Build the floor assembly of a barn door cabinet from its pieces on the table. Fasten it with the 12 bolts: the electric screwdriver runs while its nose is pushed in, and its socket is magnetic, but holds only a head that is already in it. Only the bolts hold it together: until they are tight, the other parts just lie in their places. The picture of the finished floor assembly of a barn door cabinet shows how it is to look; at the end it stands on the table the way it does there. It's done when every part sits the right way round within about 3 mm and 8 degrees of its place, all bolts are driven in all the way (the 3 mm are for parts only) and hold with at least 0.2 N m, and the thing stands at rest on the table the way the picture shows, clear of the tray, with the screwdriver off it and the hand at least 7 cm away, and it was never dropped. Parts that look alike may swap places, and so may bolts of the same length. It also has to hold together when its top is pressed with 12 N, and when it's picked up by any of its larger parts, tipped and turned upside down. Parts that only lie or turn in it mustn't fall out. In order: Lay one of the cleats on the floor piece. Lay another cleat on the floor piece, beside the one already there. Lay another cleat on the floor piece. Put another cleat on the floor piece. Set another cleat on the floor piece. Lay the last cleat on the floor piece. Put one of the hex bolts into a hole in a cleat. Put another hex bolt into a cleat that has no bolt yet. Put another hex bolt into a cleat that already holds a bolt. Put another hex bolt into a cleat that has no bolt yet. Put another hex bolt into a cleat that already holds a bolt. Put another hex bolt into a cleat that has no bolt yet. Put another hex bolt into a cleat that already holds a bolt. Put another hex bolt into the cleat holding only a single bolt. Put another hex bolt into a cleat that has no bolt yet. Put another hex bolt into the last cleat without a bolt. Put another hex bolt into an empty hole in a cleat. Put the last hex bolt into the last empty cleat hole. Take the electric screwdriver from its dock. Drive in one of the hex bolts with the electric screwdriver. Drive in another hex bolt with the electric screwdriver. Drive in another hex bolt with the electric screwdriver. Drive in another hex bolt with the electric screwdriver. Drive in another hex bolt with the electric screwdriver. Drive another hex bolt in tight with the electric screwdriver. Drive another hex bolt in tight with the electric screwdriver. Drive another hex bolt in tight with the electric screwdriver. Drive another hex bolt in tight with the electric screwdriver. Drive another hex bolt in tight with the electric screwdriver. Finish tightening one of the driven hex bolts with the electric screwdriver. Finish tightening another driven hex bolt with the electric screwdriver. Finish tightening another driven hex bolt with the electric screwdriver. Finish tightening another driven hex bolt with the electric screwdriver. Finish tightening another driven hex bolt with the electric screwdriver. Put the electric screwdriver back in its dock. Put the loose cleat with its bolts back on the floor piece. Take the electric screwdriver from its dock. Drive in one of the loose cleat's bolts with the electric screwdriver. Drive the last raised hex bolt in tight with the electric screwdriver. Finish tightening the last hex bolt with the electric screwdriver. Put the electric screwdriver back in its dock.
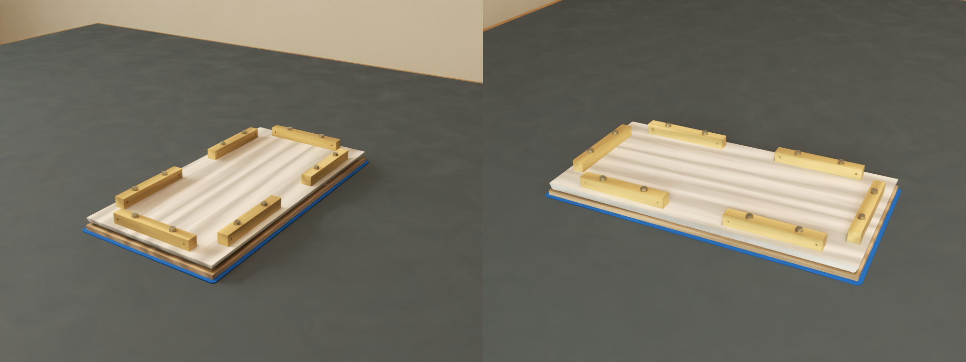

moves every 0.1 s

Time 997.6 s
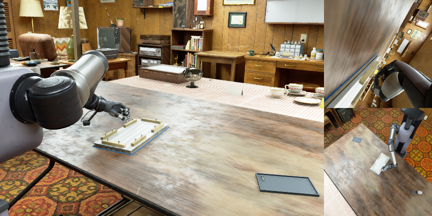C516 R466595553585542468534503594000t514534590i516545591m506536559r492534553e447530488

hold
R500499499
hold
R500500500500500499500
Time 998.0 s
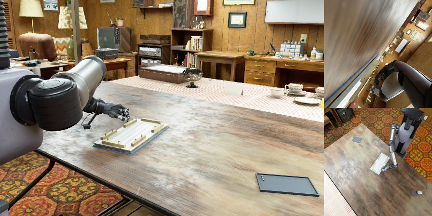C516 R466594552587535466535502594000t514534590i516545591m506536559r492534553e445534489

hold
hold
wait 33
R499499499
R499500499e505502500
